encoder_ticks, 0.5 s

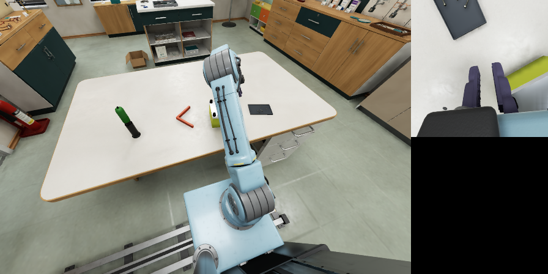R joints -2 50 -33 75 -28 80 80, 602 -240 897, -27 -41 -87, -85 53 2, 17. Torso joints 430. Base. Camera 9 163 1407, 55 -17 -81, -30 -95 0
2023,2615,1675,2896,1734,2956,2953,17,430,0,0,2048

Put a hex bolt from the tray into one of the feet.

2242,2633,1751,2833,1887,2917,2856,17,430,0,0,2048
